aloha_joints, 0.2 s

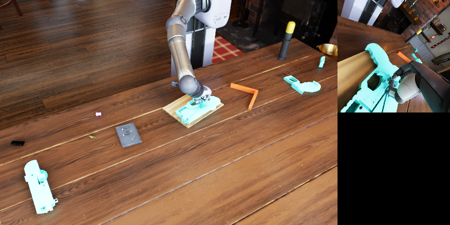R joints 99 49 40 44 -17 -93 -123, 476 -354 43, -10 9 -99, -20 97 11, 0, tips 15 32 90, 16 47 91, 5 37 54, -9 36 48. Torso joints 687. Base. Camera 1277 -988 884, -64 38 -67, 50 87 1
[1.726, 0.862, 0.696, 0.761, -0.294, -1.625, -2.155, 0.00, 0.015, 0.032, 0.090, 0.016, 0.047, 0.091, 0.005, 0.037, 0.054, -0.009, 0.036, 0.048, 0.687, 0.000, 0.000, 0.000]

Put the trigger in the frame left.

[1.703, 0.864, 0.704, 0.743, -0.270, -1.624, -2.145, 0.00, 0.016, 0.036, 0.088, 0.017, 0.043, 0.089, 0.005, 0.037, 0.055, -0.009, 0.035, 0.049, 0.687, 0.000, 0.000, 0.000]
